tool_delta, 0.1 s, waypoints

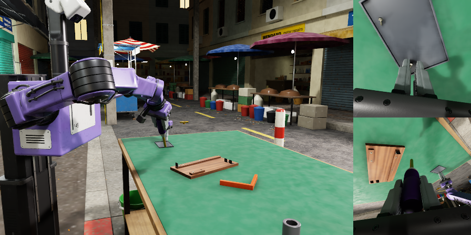R -64 197 1089, 10 74 67, -90 -22 38, 31. L -80 415 1762, 0 100 0, -95 0 32, 12. Base. Camera 1203, 0 15 99, 100 0 0

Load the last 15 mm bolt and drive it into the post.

R500500499501501500490 L505500510500501501500 B500500499
